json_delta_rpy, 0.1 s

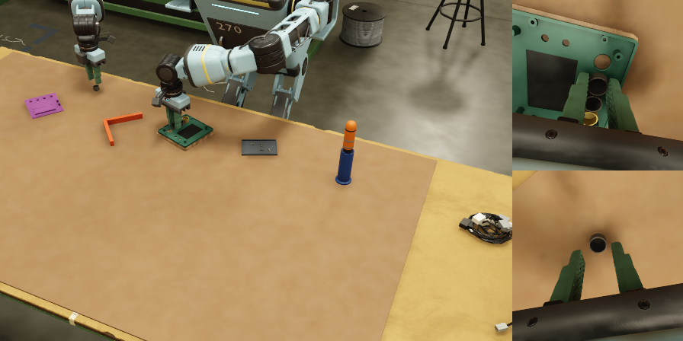R 377 -462 50, 0 -1 -100, 30 95 -1, 32. L 479 -78 29, -1 -1 -100, -29 -96 1, 22. Base. Camera 1850 788 1161, -71 -30 -64, -40 92 2

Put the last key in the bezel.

{"right": {"position": {"x": -0.7, "y": 0.4, "z": -4.0}}, "left": {"grip": 0.10}}
